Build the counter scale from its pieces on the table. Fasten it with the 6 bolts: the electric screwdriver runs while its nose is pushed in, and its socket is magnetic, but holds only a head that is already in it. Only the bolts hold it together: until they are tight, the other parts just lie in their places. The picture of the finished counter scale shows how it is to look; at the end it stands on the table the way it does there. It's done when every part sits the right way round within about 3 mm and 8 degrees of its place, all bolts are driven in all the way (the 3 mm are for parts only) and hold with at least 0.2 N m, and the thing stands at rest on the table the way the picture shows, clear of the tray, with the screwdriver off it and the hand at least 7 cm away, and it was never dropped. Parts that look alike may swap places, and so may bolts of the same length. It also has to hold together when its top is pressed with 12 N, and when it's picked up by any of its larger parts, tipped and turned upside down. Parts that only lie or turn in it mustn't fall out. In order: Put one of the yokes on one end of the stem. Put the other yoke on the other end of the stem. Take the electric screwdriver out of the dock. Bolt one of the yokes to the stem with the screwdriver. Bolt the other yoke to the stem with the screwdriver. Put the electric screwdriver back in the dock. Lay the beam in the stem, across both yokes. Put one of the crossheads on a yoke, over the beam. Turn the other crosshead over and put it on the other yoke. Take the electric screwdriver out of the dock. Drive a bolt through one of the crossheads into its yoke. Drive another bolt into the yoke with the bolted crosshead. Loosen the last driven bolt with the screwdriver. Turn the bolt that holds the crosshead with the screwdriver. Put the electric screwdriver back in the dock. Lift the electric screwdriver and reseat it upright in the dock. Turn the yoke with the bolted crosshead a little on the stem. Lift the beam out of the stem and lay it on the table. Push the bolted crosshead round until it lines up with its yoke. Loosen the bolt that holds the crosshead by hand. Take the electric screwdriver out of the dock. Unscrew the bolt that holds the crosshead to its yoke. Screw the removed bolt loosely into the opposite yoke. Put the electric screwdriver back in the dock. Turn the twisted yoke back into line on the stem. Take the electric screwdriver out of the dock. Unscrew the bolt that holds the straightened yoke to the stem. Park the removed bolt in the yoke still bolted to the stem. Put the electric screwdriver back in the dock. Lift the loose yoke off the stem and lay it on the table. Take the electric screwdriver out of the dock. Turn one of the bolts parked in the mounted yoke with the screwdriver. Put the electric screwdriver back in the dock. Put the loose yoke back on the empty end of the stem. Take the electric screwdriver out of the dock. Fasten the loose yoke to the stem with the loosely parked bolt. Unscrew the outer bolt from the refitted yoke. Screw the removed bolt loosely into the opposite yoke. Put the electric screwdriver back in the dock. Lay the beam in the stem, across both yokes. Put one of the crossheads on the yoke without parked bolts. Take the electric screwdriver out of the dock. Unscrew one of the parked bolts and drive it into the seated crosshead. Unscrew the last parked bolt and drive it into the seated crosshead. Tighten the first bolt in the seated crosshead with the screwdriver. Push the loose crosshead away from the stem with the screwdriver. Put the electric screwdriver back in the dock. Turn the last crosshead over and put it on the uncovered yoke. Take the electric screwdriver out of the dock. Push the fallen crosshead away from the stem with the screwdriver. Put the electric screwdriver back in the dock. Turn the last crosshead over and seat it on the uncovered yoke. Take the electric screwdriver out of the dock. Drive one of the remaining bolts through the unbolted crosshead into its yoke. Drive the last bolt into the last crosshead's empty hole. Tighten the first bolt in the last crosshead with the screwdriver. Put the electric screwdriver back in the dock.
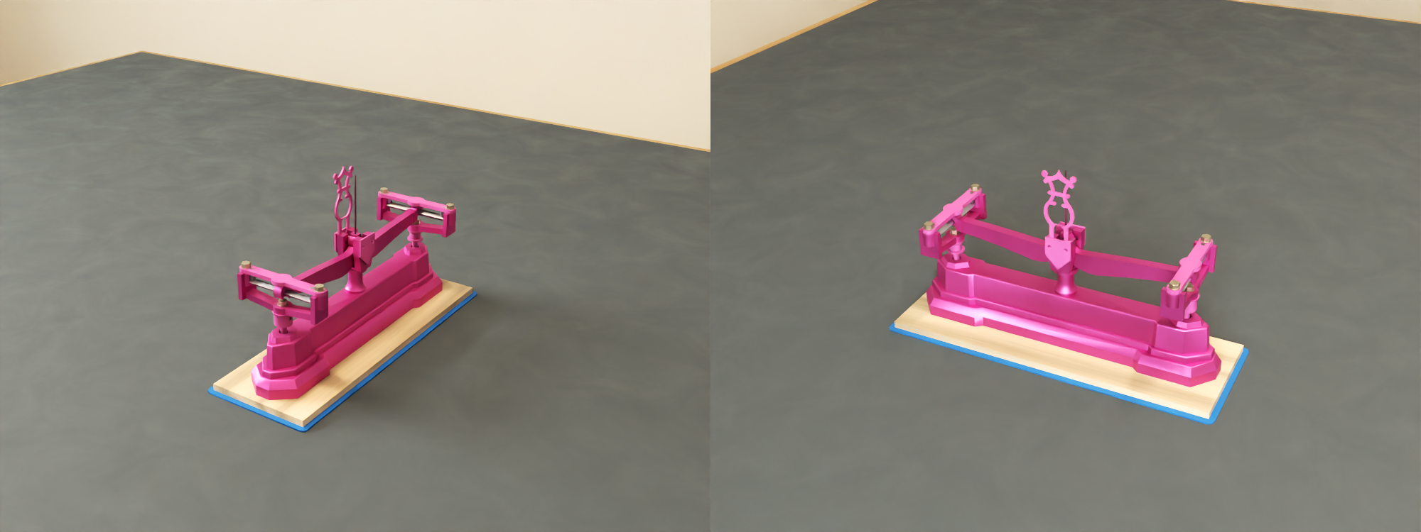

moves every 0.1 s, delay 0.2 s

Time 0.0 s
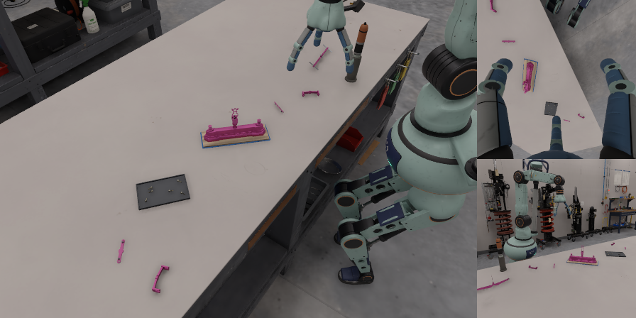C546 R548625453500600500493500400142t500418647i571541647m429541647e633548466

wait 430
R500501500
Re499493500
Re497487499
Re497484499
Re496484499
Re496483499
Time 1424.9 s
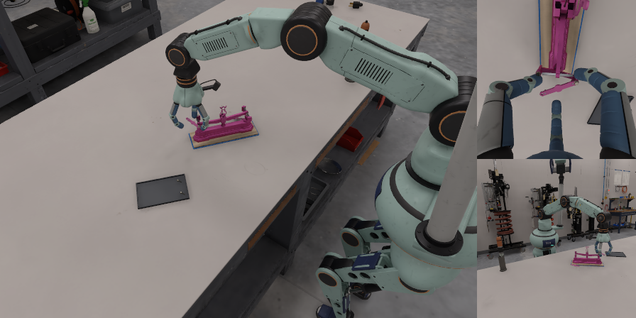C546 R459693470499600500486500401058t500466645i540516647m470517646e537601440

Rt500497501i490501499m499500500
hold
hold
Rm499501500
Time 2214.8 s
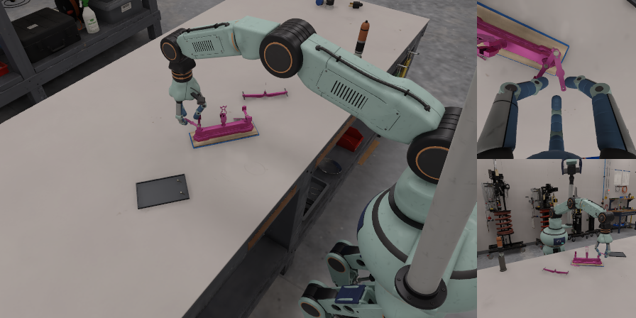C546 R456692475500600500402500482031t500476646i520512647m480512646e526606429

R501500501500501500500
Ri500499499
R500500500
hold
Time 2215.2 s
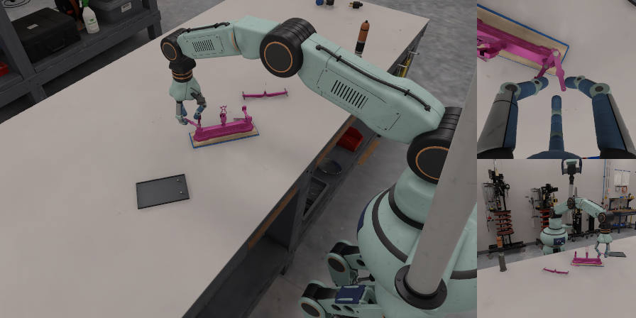C546 R456692475500600500401500484031t500476646i520512647m480512646e526605429

hold
hold
hold
hold
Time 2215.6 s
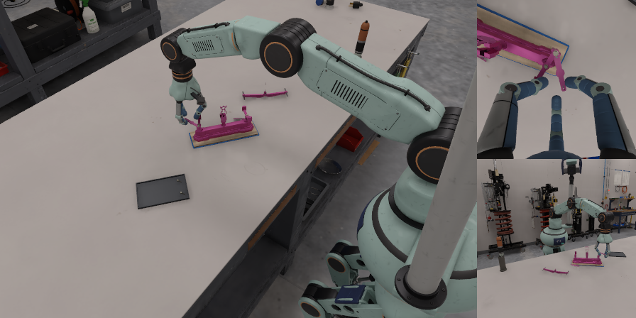C546 R456692475500600500401500484031t500476646i521512646m480512646e526605429

hold
hold
Ri499500500
hold
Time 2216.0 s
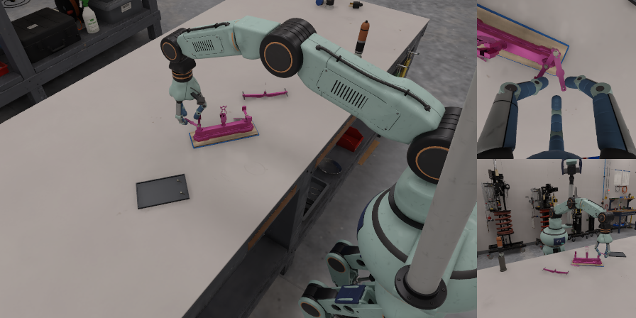C546 R456692475500600500401500484031t500476646i521512646m480512646e526605429

hold
Ri500499500
hold
hold
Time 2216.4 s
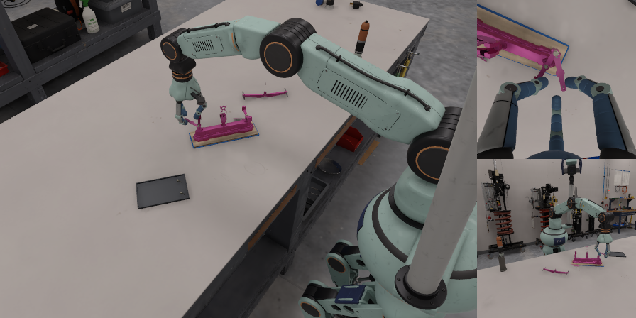C546 R456692475500600500401500484031t500476646i521512646m480512646e526605429

hold
hold
hold
hold
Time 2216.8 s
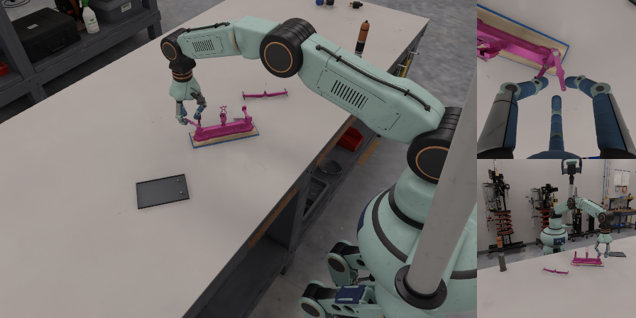C546 R456692475500600500401500484032t500476646i521512646m480512646e526605429

hold
R501500500500501500500
hold
R501500501500501500500
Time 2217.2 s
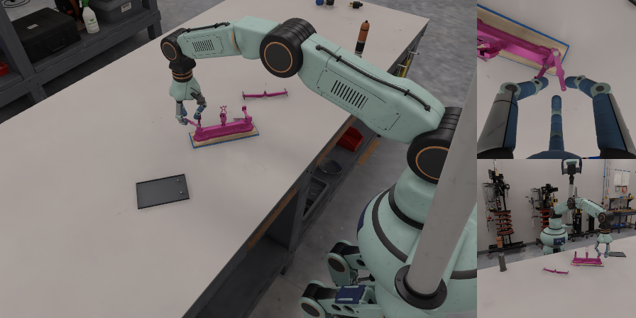C546 R456692475500600500401500484032t500476646i521512646m480512646e526605429

R501500501500501500500i499499500
R501500500500501500500
R500500500i499499500
hold
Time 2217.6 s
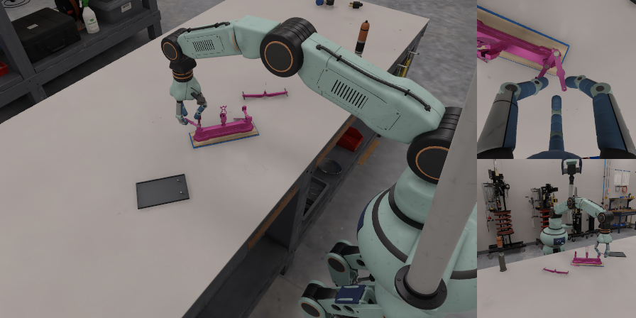C546 R456692476500600500401500486032t500476646i521512647m480512646e526605429

hold
hold
Ri499499500
hold
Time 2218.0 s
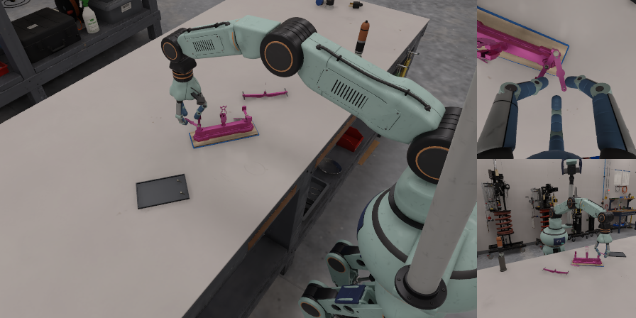C546 R456692476500600500401500486032t500476646i521512647m480512646e526605429

hold
hold
hold
hold
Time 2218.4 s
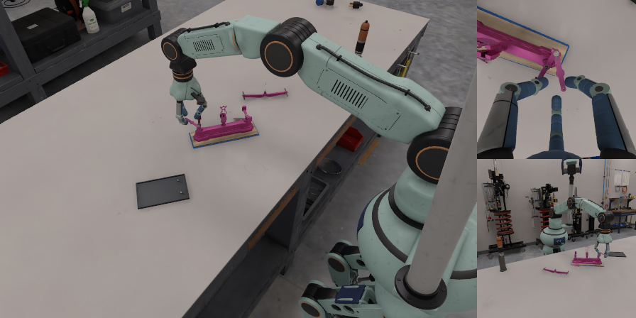C546 R456692476500600500401500486031t500476646i521512647m480512646e526605429

Ri500500499
hold
hold
hold
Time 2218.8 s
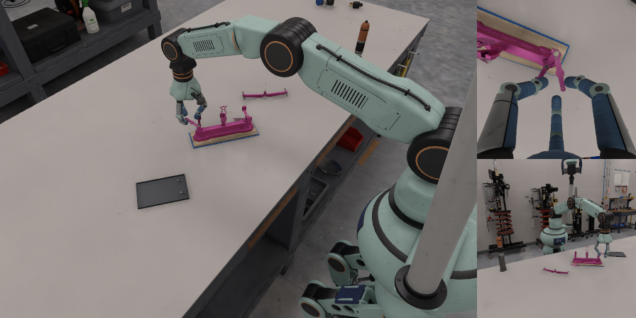C546 R456692476500600500401500486031t500476646i520512647m480512646e526605429

hold
hold
hold
hold
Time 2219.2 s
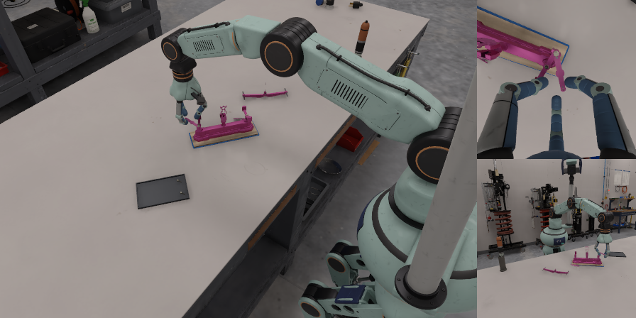C546 R456692476500600500401500486031t500476646i521512646m480512646e526605429

hold
hold
R500500500500501500500
hold
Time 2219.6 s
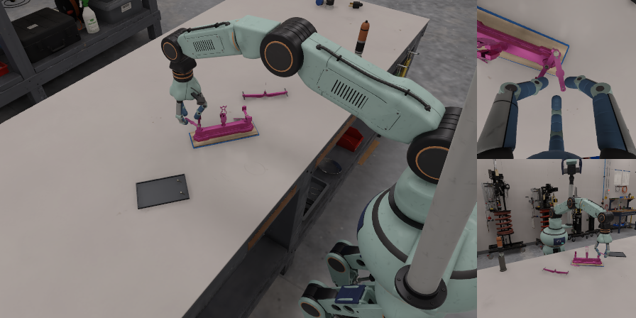C546 R456692476500600500401500486031t500476646i521512646m480512646e526605429

R501500501500501500500
R501500501500501500500
R501500500500501500500
hold
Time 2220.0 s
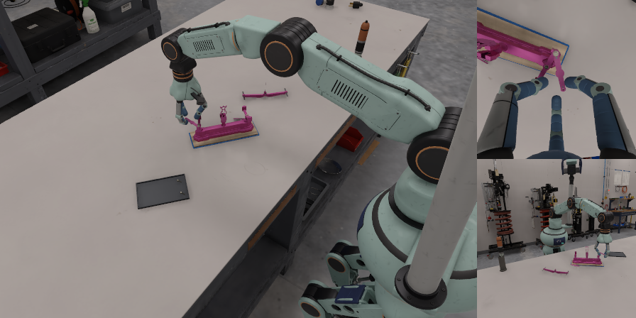C546 R457692476500600500401500488031t500476646i521512646m480512646e526605429

hold
hold
hold
hold
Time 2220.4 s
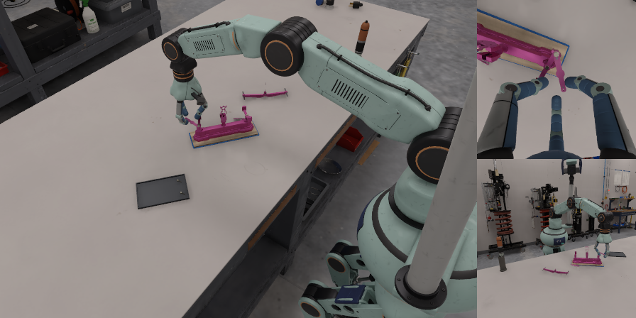C546 R457692476500600500401500488031t500476646i521512646m480512646e526605429

hold
hold
Rt500499500
hold
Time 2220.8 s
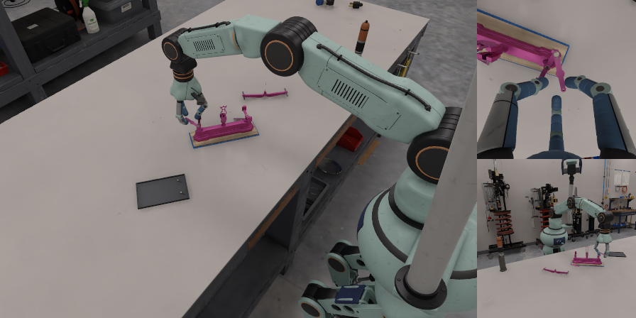C546 R457692476500600500401500488031t500476646i521512646m480512646e526605429

hold
Rt500499501
hold
hold
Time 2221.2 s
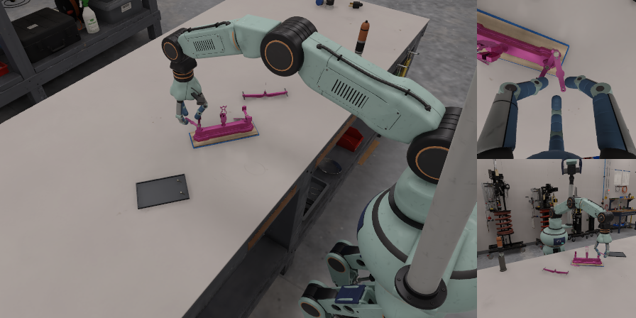C546 R457692476500600500401500488032t500476646i521512646m480512646e526605429

hold
hold
hold
hold
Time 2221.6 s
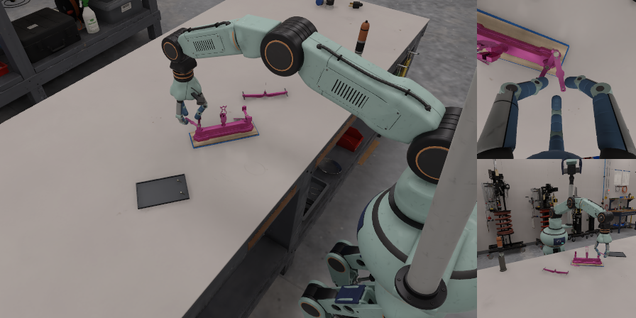C546 R457692476500600500401500488032t500476647i521512646m480512646e526605429

hold
hold
hold
hold
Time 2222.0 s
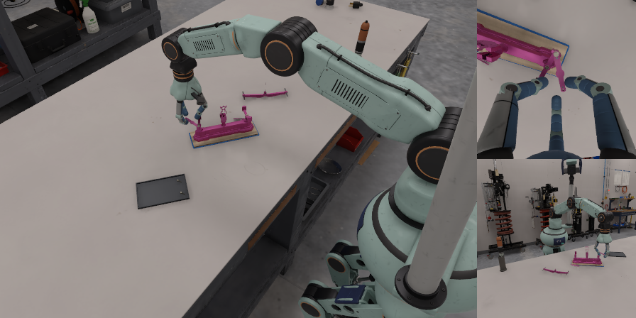C546 R457692476500600500401500488031t500476647i521512646m480512646e526605429

R500500501500501500500
R500500501500502500500
R501501501t500499500
hold
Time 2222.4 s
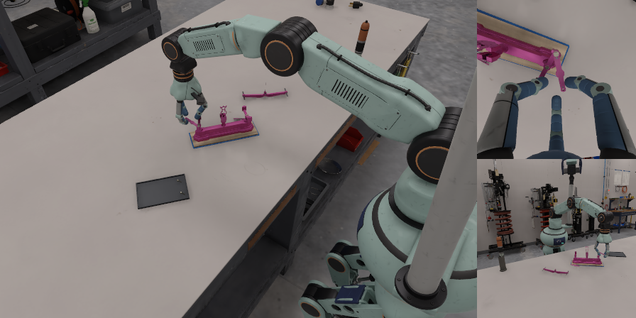C546 R457692476500600500401500489032t500476647i521512646m480512646e526605429

hold
R500500501t500498500
hold
hold
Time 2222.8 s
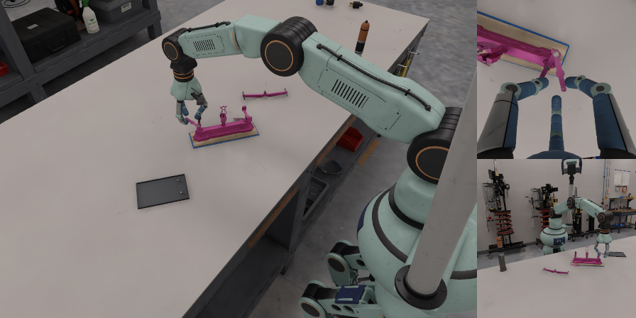C546 R457692476500600500400500490031t500477646i521512646m480512646e526605429

hold
Rt500498501
hold
Rt500497501
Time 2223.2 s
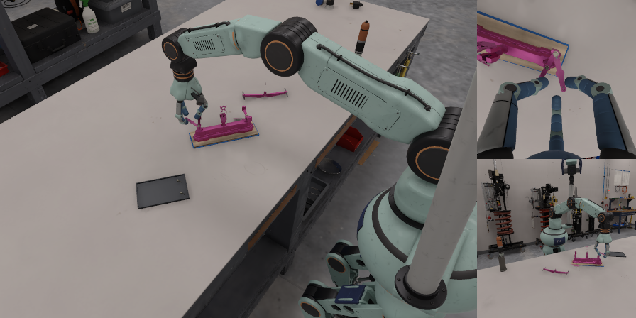C546 R457692476500600500400500490031t500477646i521512646m480512646e526605429

hold
hold
hold
hold
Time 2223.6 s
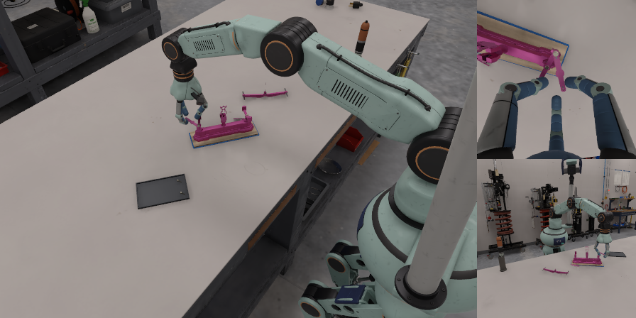C546 R457692476500600500400500490031t500476646i521512646m480512646e526605429

hold
Rt500497501
hold
hold
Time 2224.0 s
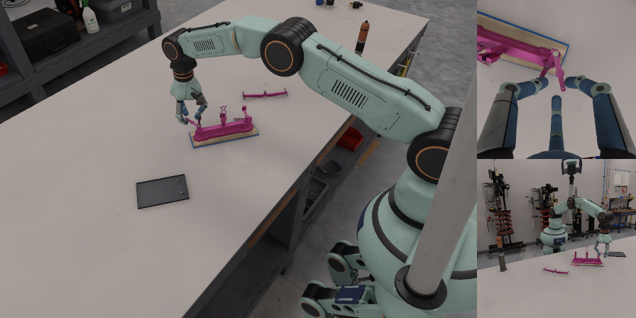C546 R457692476500600500400500490031t500476646i521512646m480512646e526605429

hold
hold
hold
hold
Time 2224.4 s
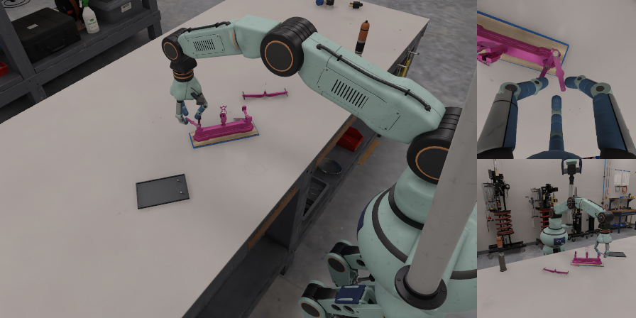C546 R457692476500600500400500490031t500476646i521512646m480512646e526605429

R501500501500501500500
hold
R501500501500501500500
R501500501500501500500
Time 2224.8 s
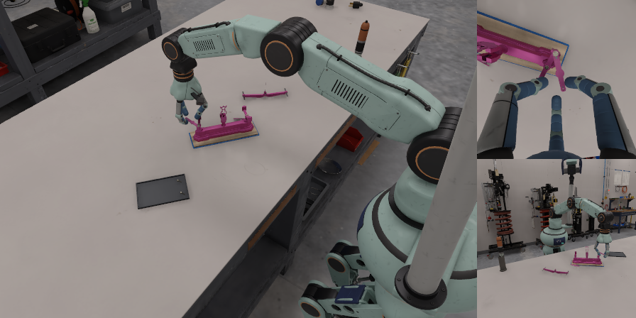C546 R457692476500600500400500491031t500476646i521512646m480512646e526605429

R501500501500501500500
Rt500497501
Rt500497502i500500501
hold
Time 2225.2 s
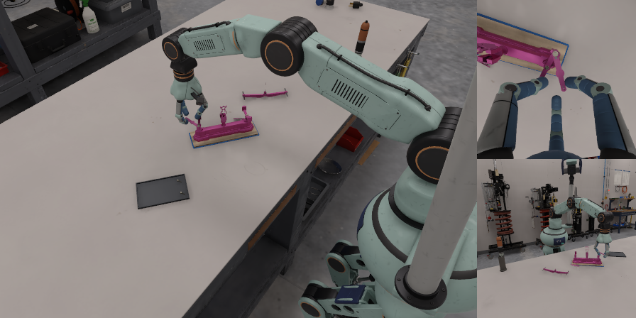C546 R457692476500600500400500492032t500476646i521512646m480512646e526605429

hold
hold
hold
Rt500497500
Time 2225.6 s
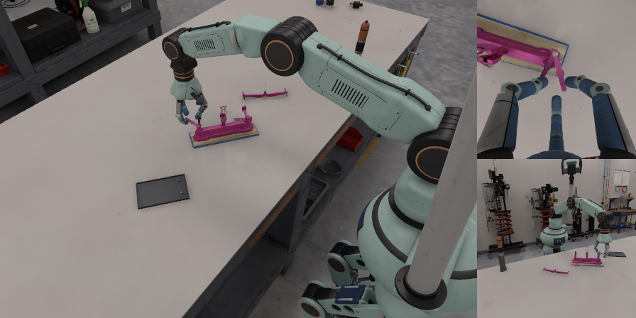C546 R457692476500600500400500493032t500476647i521512647m480512646e526605429

hold
Ri500500499
hold
hold
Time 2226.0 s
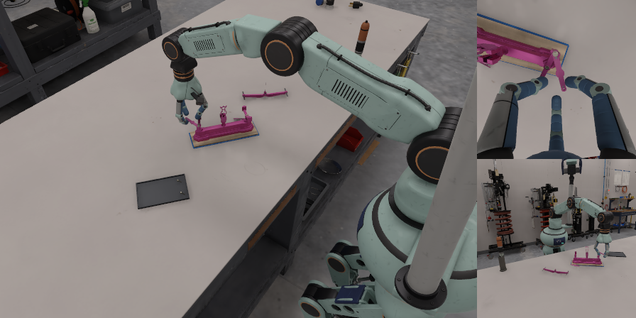C546 R457692476500600500400500493032t500476647i521512647m480512646e526605429

hold
hold
hold
hold
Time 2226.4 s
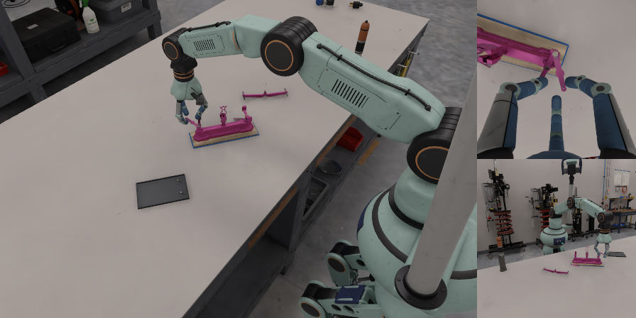C546 R457692476500600500400500493032t500476647i521512646m480512646e526605429

Rt500498500
hold
hold
Rt500498501
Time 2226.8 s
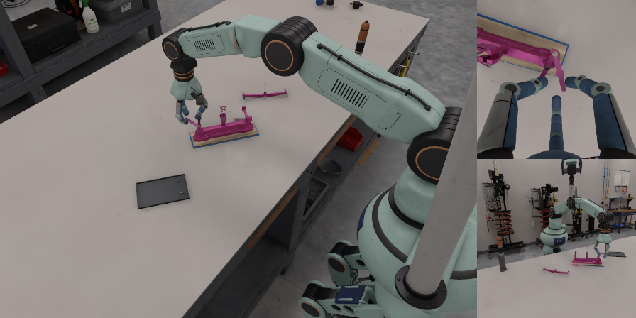C546 R457692476500600500400500493032t500476646i521512646m480512646e526605429

hold
hold
R501500501
R501500501500501500500
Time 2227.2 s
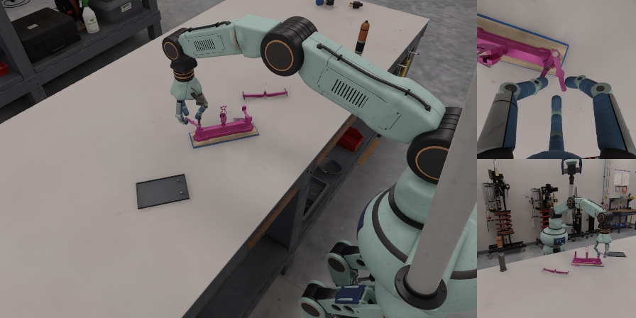C546 R457692476500600500400500493032t500476646i521512646m480512646e526605429

hold
R501500501500501500500
hold
hold
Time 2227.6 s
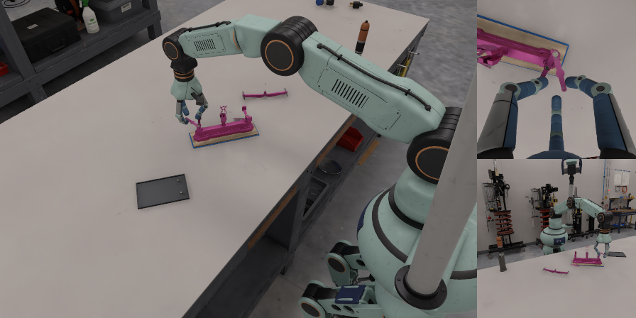C546 R457692476500600500400500494032t500476646i521512646m480512646e526604429

Rt500498501
hold
hold
Ri499499500
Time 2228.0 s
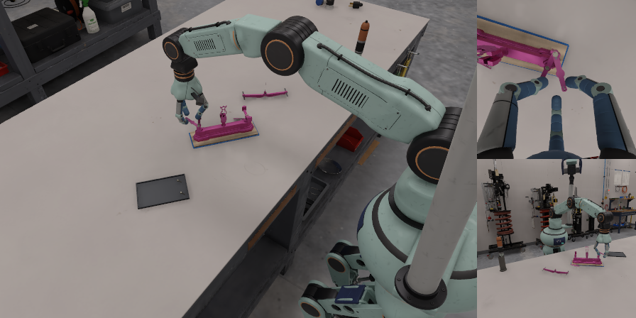C546 R457692476500600500400500494032t500476647i521512646m480512646e526604429

hold
hold
Ri499499500
hold
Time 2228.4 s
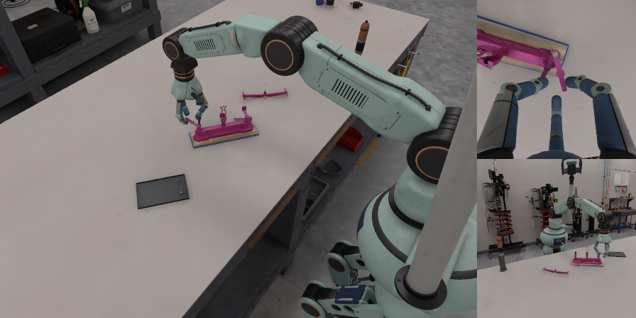C546 R457692476500600500400500494032t500476647i521512646m480512646e526604429

Rt500497501
Ri499499500
hold
hold
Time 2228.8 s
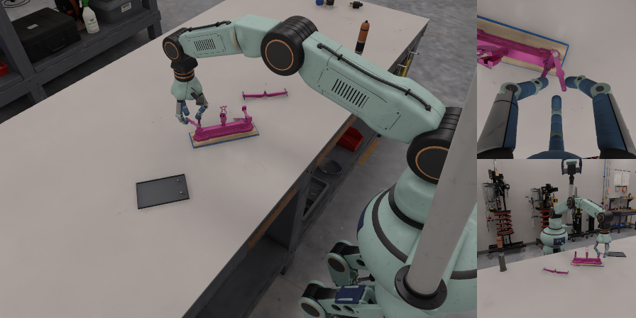C546 R457692476500600500400500494032t500476647i521512647m480512646e526604429

hold
hold
hold
hold
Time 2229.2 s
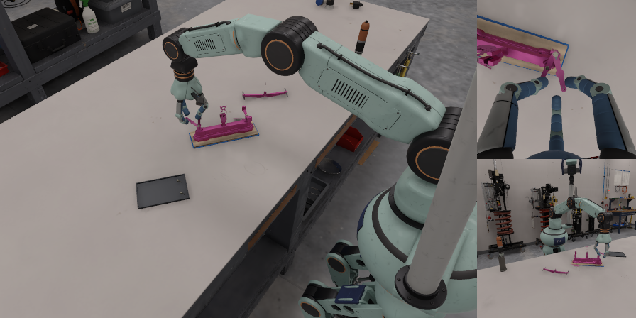C546 R457692476500600500400500494032t500476647i521512647m480512646e526604429

hold
hold
hold
hold
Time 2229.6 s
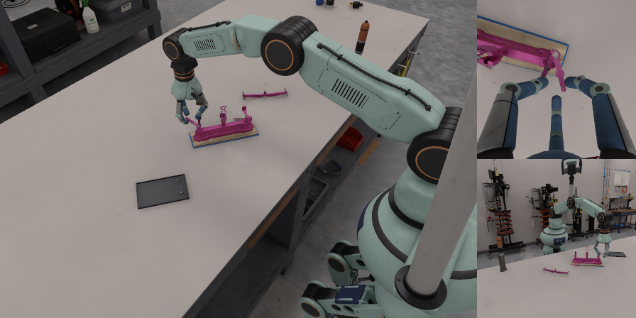C546 R457692476500600500400500494031t500476647i520512647m480512646e526604429

R501500501500501500500t500497500i501500500
hold
R500500501500501500500
R500500501500501500500
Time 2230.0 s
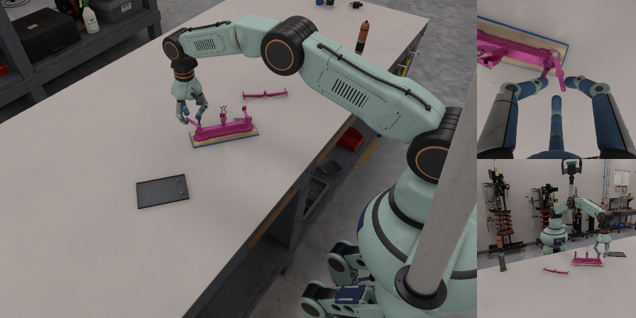C546 R457692476500600500400500495032t500476647i521512647m480512646e526604429

R501500501500501500500
Rt500499501i499500500
R500500501t500500501
hold
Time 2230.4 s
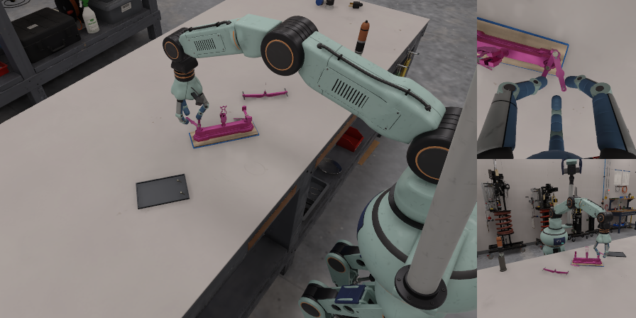C546 R458692476500600500400500497033t500475646i521512647m480512646e527604429

hold
Ri499500499
hold
Rt500501500
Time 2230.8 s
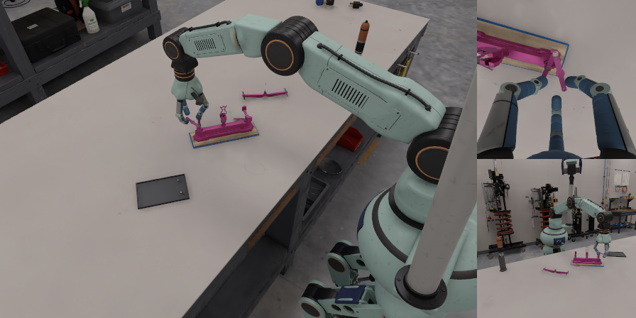C546 R458692476500600500400500497033t500475647i521512647m480512646e527604430

hold
Ri499499500
hold
Rt500500499
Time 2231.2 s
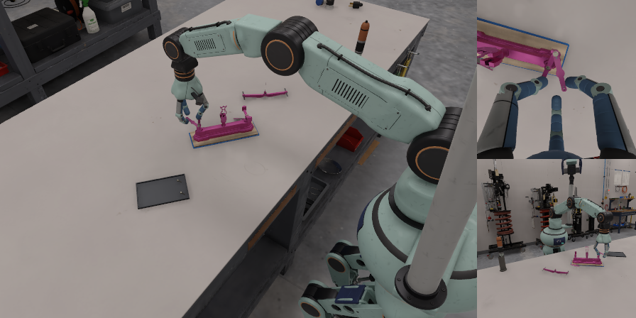C546 R458692476500600500400500497032t500476647i521513646m480512646e527604430

hold
hold
hold
hold
